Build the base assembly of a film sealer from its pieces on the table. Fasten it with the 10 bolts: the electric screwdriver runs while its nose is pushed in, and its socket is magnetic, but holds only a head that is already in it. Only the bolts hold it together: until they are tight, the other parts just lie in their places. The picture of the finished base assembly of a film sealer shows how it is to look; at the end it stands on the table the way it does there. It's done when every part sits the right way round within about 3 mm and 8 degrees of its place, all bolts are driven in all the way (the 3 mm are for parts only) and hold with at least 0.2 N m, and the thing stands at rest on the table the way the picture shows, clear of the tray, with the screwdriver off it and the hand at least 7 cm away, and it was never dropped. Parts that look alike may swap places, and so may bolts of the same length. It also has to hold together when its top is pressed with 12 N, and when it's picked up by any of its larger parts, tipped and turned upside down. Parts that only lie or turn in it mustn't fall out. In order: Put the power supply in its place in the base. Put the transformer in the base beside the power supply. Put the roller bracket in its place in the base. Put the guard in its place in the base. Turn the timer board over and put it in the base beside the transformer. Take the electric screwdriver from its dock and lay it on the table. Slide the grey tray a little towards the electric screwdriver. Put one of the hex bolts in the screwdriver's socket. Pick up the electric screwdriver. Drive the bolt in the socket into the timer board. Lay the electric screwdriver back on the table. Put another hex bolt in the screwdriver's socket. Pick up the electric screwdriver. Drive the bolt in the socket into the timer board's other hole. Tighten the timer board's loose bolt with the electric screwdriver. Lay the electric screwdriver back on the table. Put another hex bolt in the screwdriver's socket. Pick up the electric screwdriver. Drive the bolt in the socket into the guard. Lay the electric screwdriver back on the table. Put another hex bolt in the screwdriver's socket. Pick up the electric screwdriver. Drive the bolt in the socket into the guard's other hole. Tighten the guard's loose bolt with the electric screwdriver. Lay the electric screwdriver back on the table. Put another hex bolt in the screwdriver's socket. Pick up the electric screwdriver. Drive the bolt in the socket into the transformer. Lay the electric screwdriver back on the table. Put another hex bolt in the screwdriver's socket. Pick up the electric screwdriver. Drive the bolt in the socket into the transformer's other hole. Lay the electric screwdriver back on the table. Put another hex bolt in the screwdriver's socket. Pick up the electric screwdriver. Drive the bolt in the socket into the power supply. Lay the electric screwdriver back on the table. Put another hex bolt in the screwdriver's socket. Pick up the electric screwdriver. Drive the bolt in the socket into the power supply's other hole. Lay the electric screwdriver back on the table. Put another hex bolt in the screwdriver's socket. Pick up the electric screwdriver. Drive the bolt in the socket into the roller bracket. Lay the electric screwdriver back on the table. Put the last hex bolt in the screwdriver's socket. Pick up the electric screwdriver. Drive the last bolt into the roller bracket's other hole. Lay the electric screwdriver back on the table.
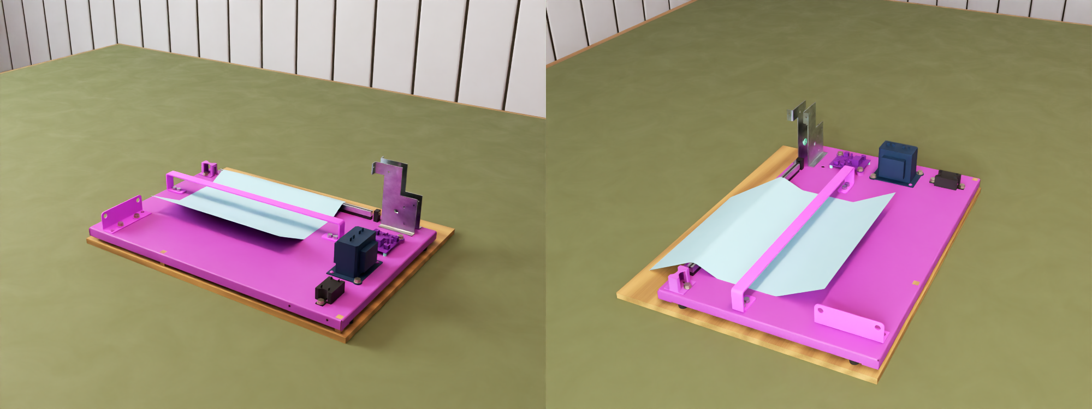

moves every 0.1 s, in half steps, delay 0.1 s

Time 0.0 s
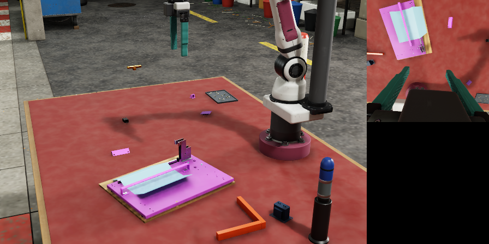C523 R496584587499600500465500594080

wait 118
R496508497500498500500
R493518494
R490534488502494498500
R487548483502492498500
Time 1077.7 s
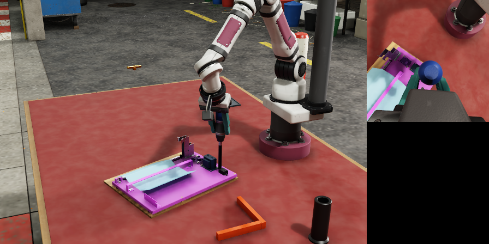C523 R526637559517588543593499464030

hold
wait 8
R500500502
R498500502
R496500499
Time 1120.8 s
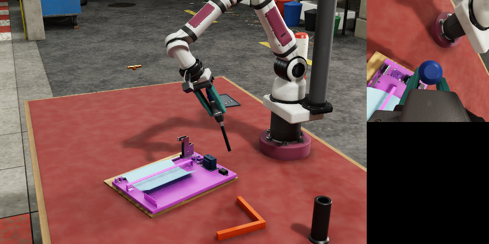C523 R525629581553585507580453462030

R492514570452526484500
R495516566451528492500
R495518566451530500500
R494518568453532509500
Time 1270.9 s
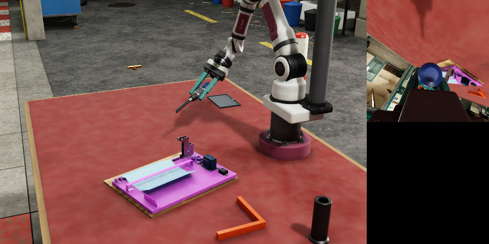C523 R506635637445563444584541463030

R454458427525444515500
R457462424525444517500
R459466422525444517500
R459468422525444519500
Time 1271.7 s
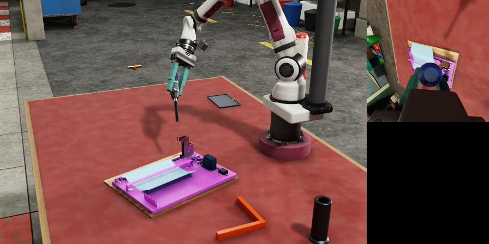C523 R488622604479578441565556551030

R469482412519446524500
R470484410519444526500
R472484406517444526500
R475486405515444526500
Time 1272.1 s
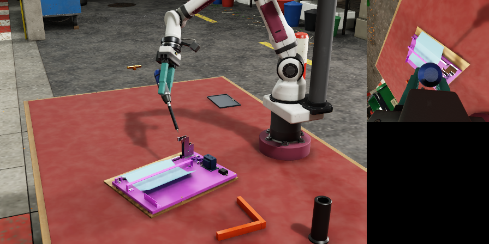C523 R482618585488584447529554579030

R477490405515444528500
R481496406515444528500
R483502405512444529500
R481506404512444531500
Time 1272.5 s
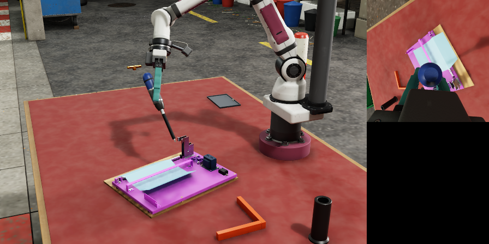C523 R478617565492589454484544588030

R483508403510446531500
R488508400510446531500
R492508398508444532500
R496510401508444532500
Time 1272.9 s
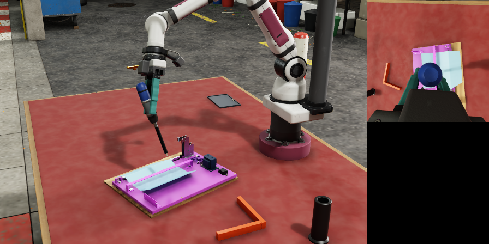C523 R475619544489591459442528577030

R499518404506448532500
R501526406504450529500
R504534421503456527500
R507538438502464521500
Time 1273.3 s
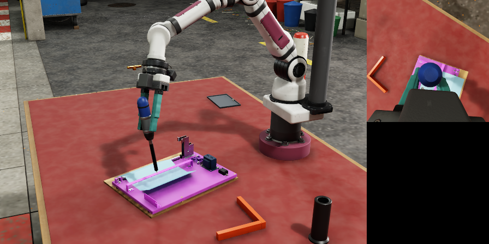C523 R475623524485590459414508550030

R503536458501476515500
R499530473500484510500
R499522487
R501514496
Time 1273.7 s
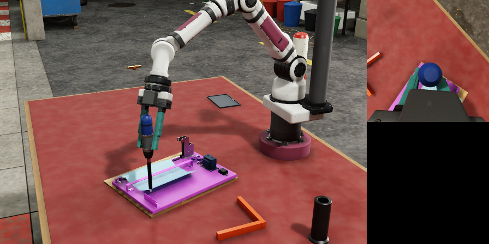C523 R476630516482589457406499535030

R500508500
hold
hold
hold
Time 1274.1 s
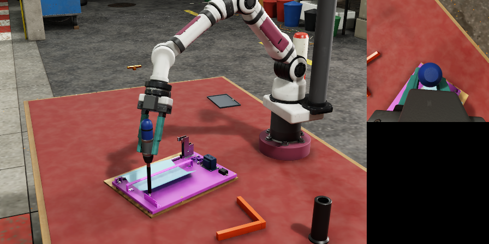C523 R476632516482589457406499535030

hold
hold
hold
hold
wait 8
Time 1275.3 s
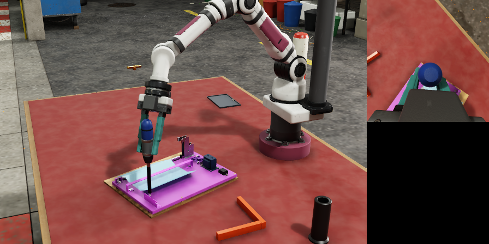C523 R476632516482589457406499535030

hold
hold
hold
hold
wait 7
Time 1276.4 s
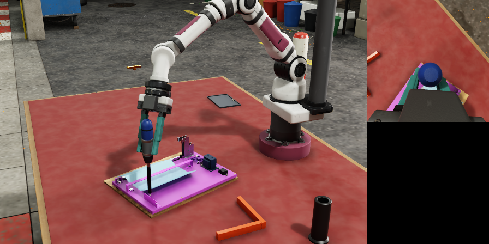C523 R476632516482589457406499535030

hold
hold
hold
hold
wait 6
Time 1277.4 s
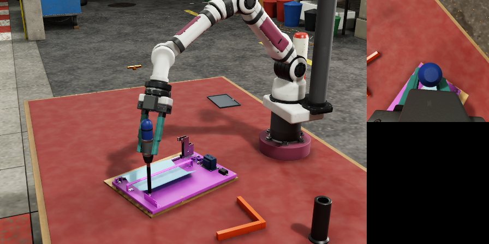C523 R476632516482589457406499535030

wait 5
R502500500
R502504500
R504508499
R504510499
R502508500
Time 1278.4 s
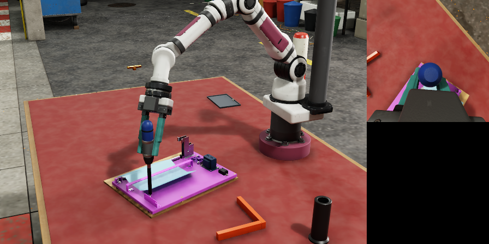C523 R476633516482589457407499535030

R500506500
hold
hold
hold
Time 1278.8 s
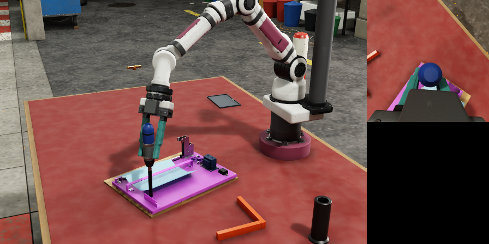C523 R476635516482589457407499535030

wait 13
R500500502
hold
R500498502
hold
hold
hold
hold
hold
hold
hold
hold
hold
R498498500
hold
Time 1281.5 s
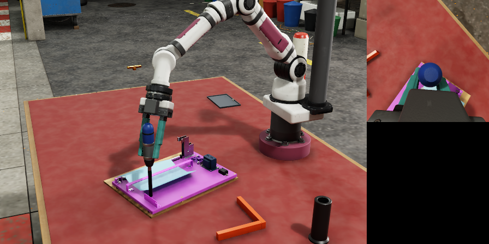C523 R476635516482589457406499535030

hold
hold
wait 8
R500502500
R500504500
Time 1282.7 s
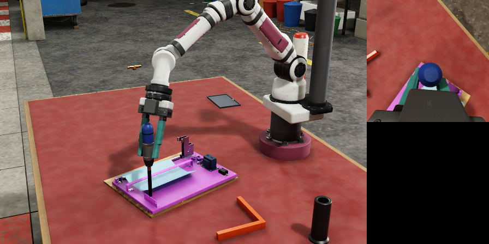C523 R476635516482589457406499535030

R502506502
R502504502
hold
hold
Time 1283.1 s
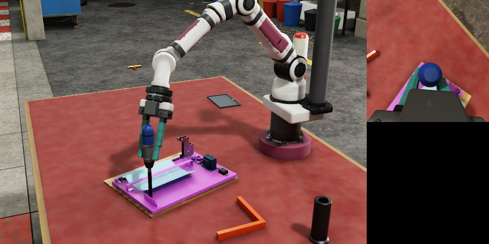C523 R476636516482588457407499535030

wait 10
R500500500
R502502498
hold
R502500500
R502500500
R500502500
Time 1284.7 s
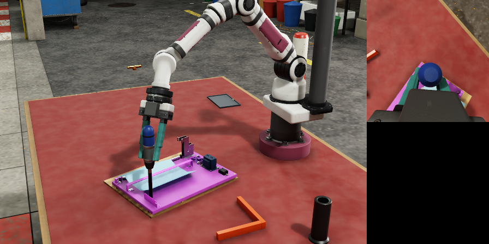C523 R476636516482588457407498535030

hold
hold
hold
hold
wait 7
